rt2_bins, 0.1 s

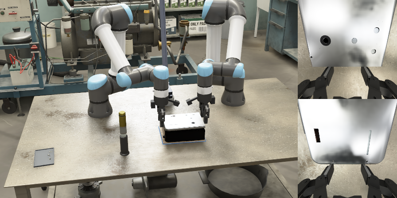R 405 -100 97, 0 -1 -100, 100 -4 0, 66. L 414 129 100, 0 2 -100, -100 4 0, 66. Camera 2127 -376 1045, -90 11 -43, 14 99 -3

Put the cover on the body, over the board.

0 128 128 127 128 128 128 58 129 128 127 128 128 128 58
